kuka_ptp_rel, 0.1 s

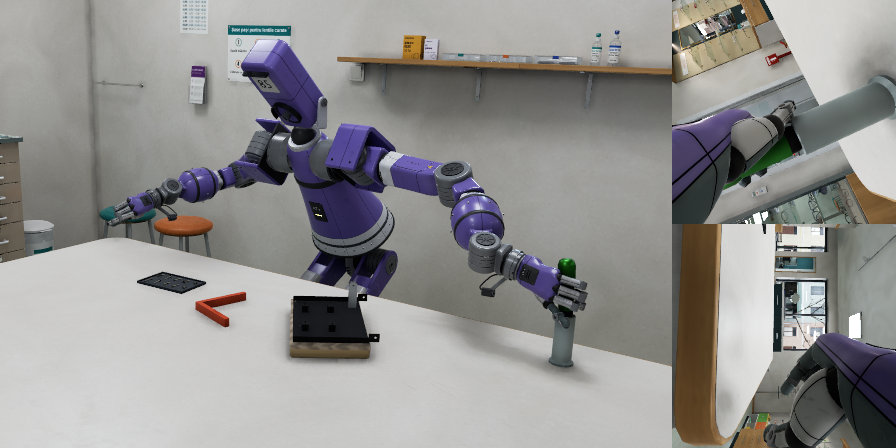R joints 159 131 -135 115 109 -10 -104, 429 -512 815, 72 -49 -50, 67 69 28, 23, tips 15 20 124, 15 73 126, 6 43 74, -10 41 66. L joints 64 91 -57 56 13 -52 31, 272 905 892, -61 75 -25, -77 -64 -4, 0, tips 63 -98 77, 22 -68 99, 5 -59 91, -12 -55 86. Torso joints 294. Base. Camera 1586 1304 1324, -76 -61 -23, -63 78 4

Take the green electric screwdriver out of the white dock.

R: PTP_REL {A1 0.08, A2 0.05, A3 -0.01, A4 -0.04, A5 0.03, A6 -0.08, A7 -0.06}
L: PTP_REL {A1 -0.02, A2 0.06, A3 -0.02, A4 0.10, A5 0.02, A6 -0.05, A7 0.04}
L: SET_middle({middle_x 0.0, middle_y 1.9, middle_z -3.6})
L: SET_ring({ring_x 0.3, ring_y 1.8, ring_z -3.8})
